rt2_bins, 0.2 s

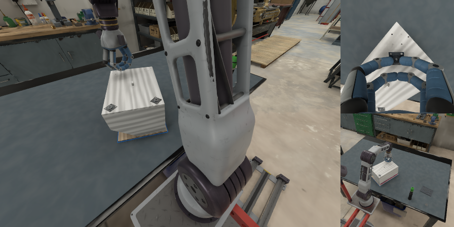R 842 -28 192, -1 2 -100, 33 -94 -2, 11, tips 18 -14 132, 18 12 131, -18 6 130, -18 -6 130. Base. Camera 311 138 430, 53 -45 -72, -65 -76 0

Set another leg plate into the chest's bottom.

0 133 130 126 128 132 128 255 128 128 128 128 128 128 128 128 128 128 128 128 128 128 128
